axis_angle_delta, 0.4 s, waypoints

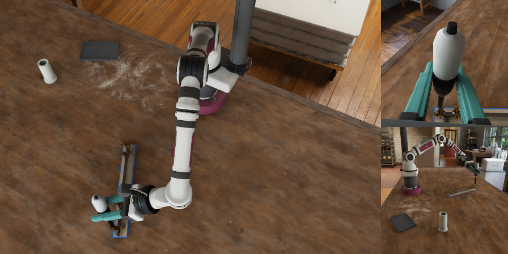R 572 -3 924, 40 -77 -50, -90 -44 -3, 30. Camera 763 382 1848, -48 -27 -84, -49 87 -1

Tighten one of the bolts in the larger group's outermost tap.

position: 0.5 1.0 -0.6; rotation: -0.53 0.09 0.84 4.5; gripper: 0.0
